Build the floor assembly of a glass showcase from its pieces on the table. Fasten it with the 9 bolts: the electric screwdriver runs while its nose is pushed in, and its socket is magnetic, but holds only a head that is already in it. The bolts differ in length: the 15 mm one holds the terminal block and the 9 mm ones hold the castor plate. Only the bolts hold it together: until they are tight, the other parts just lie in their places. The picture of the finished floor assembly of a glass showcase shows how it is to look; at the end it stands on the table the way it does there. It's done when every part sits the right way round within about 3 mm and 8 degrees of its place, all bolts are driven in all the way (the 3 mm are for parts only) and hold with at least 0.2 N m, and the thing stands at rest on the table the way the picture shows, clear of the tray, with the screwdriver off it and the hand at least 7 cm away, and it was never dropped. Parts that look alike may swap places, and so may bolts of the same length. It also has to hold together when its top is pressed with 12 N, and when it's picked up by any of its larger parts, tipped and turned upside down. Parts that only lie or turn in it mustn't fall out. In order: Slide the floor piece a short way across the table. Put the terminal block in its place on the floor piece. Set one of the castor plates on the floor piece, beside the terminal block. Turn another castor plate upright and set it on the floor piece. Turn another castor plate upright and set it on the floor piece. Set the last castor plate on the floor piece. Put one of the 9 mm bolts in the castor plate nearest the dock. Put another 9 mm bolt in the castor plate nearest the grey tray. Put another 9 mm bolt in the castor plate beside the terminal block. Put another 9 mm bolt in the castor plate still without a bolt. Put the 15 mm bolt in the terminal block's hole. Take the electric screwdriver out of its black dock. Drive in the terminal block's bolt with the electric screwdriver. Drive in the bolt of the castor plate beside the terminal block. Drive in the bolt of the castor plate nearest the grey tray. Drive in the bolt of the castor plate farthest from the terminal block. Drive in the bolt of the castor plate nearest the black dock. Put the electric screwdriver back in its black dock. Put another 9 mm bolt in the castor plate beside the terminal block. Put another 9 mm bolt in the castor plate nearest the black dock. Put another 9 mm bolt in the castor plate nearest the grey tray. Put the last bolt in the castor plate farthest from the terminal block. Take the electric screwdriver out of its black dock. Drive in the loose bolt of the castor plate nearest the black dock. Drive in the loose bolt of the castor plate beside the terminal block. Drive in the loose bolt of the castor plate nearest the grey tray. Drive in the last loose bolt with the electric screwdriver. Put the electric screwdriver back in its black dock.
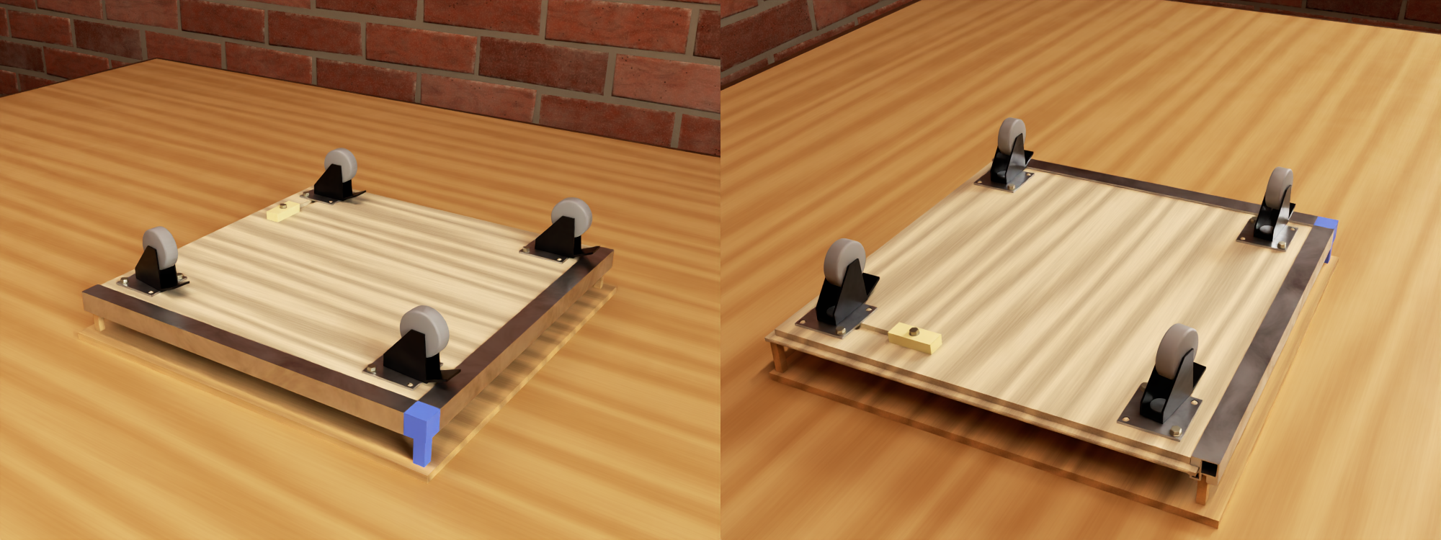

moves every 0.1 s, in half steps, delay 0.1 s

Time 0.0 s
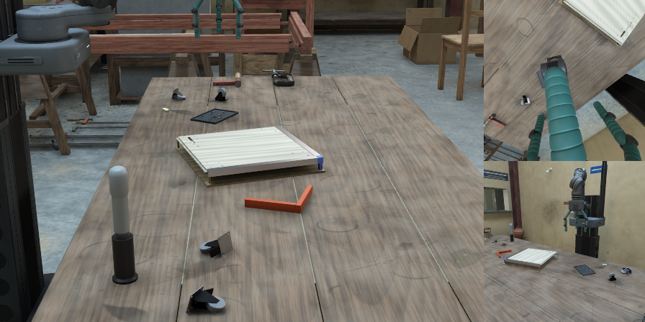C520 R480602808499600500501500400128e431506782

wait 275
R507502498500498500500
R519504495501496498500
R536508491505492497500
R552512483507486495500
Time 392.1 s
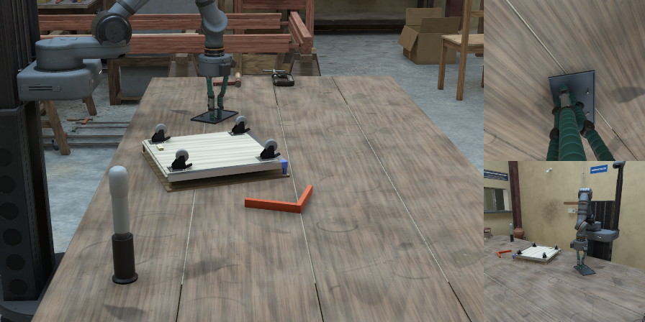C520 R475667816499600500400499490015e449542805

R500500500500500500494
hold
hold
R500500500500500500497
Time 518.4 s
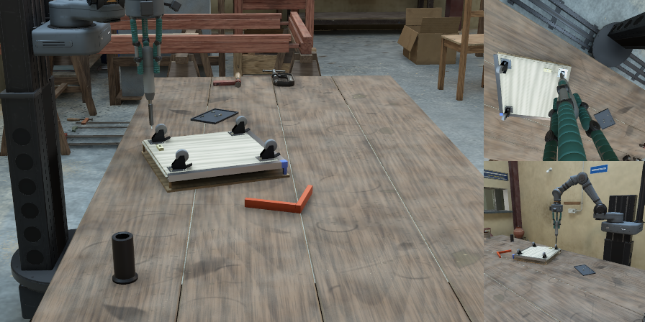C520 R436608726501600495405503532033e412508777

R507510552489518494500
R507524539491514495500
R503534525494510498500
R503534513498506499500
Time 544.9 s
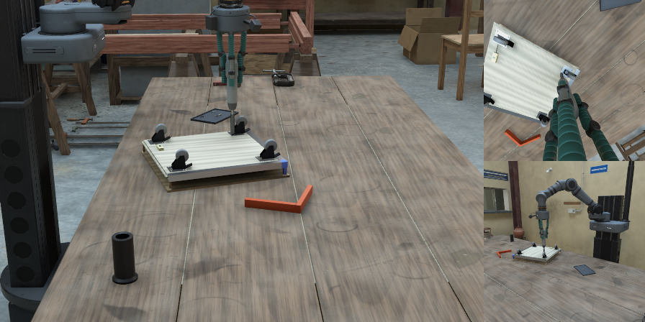C520 R492620740500600502498498600033e446524770

R502500501500488500500
R502500501500488500500
R499500502501488498500
R499500502501488498500
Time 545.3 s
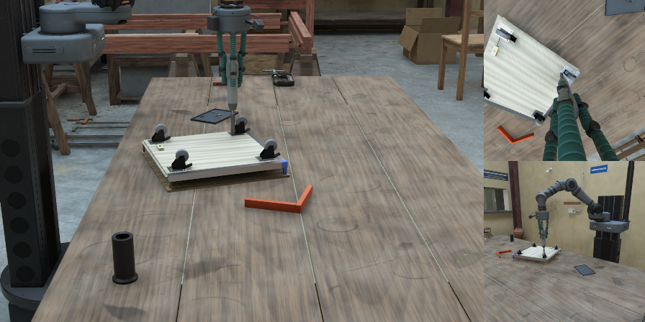C520 R492620740500600502489498599033e447524770

R499500502502488501500
R499500502502488501500
R497498500503488500500
R497500500503488500500
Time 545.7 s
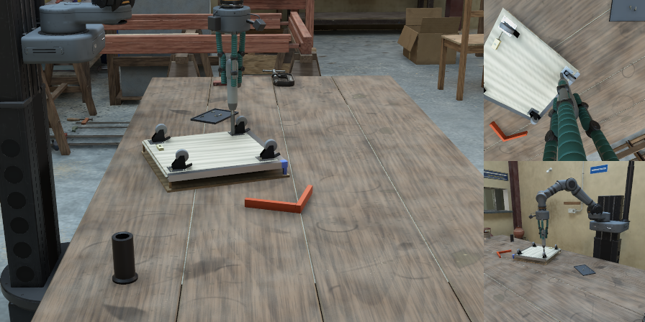C520 R492620740500600502479498598033e447523770

R497500500502488501500
R498500499502488501500
R498498499502488501500
R500498500502488501500
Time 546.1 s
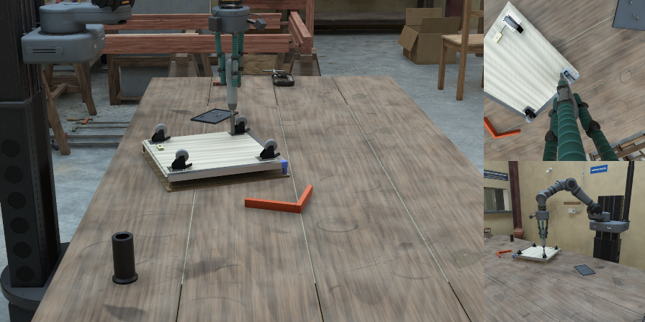C520 R492620740500600502470498595033e446523769

R500500500499488502500
R502500501499488502500
R502500501500488500500
R500498500500488500500
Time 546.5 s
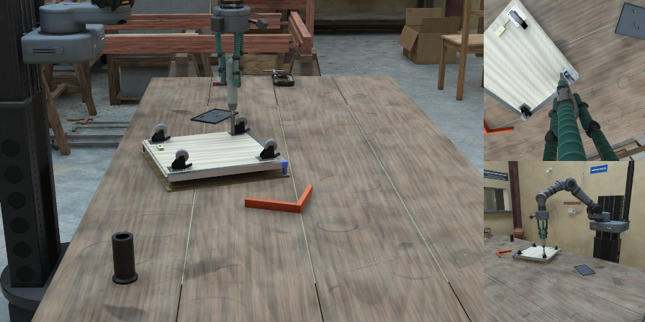C520 R492620740499600502461498592033e447523769

R500498500500488500500
R500500500500488500500
R497500500500488500500
R497498500500488500500
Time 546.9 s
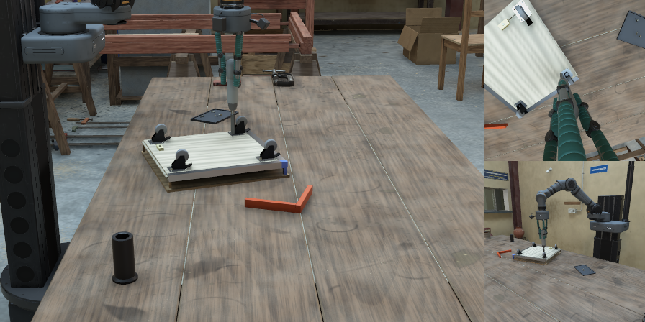C520 R492620740499600502453498588033e447523769

R500498500502490501500
hold
hold
R499498502500500500500
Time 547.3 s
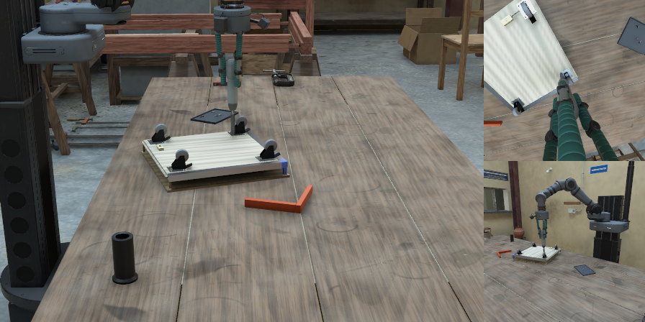C520 R492620740499600502448498585033e447523768

hold
hold
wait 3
R497498500
hold
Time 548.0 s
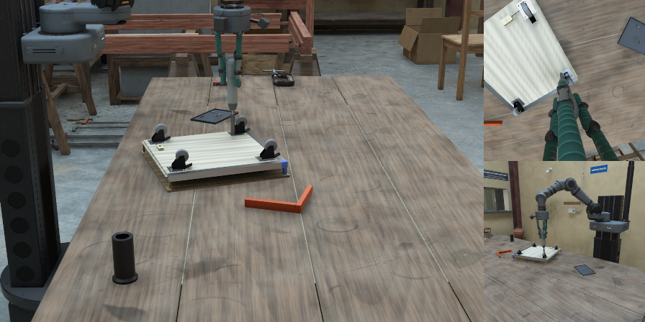C520 R492620740499600502448498585033e447523769

hold
R497496503
R497494503
R499492502
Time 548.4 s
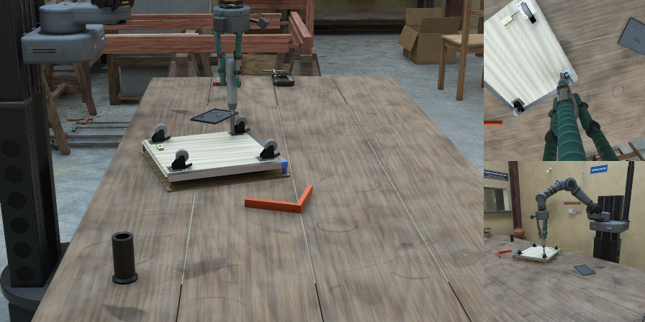C520 R492620740500600502448498585033e446523769

R499486502
R500478500
R498470499
R497464503
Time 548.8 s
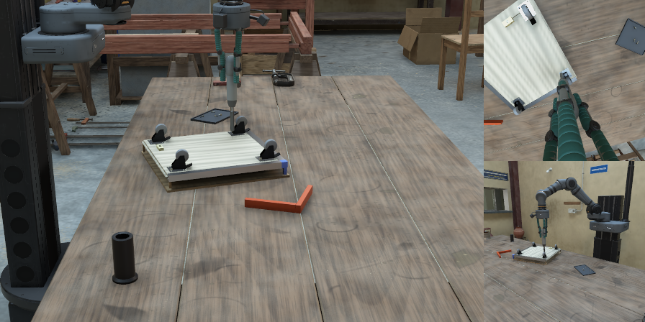C520 R491618740499600502448497585033e446522769

R497458513498498496500
R497460526496494492500
R494466539493492489500
R493480546492492488500
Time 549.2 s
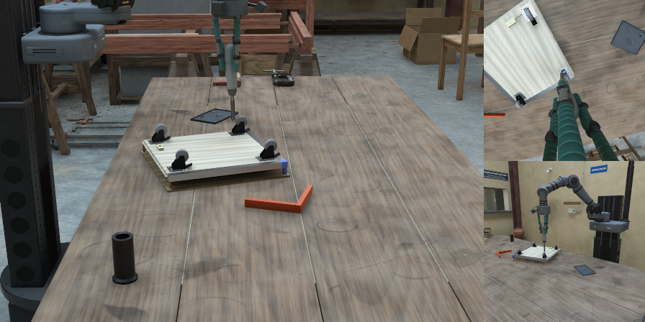C520 R491610743503600501446501584033e442517773

R492502548492492488500
R494520542495494491500
R497530529495494493500
R500534513
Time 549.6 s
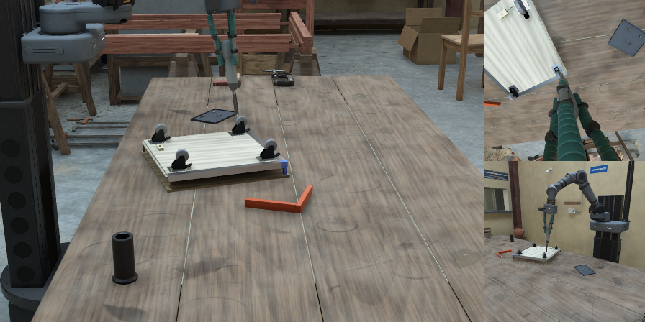C520 R490610753513599495442511581033e435510784

R500532503
R500526497500500500500
R498514496
R498504499
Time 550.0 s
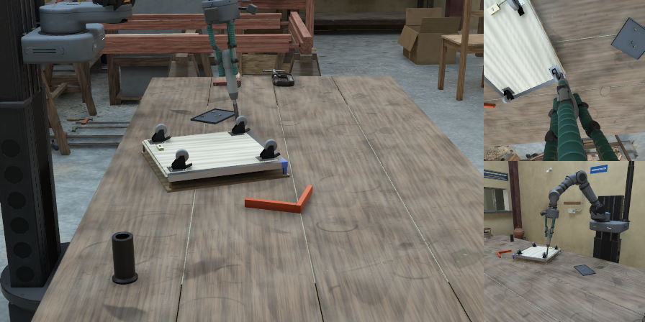C520 R490617754514599494441513580033e437512785

R497500500
hold
hold
R500498500
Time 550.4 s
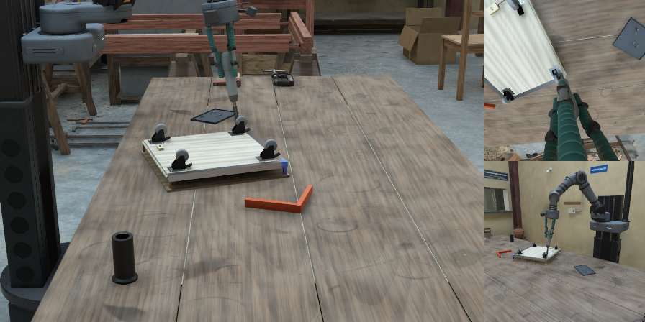C520 R489618754514599494441513580033e437512784

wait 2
R500498500500500497500
hold
R499498502500500500500
hold
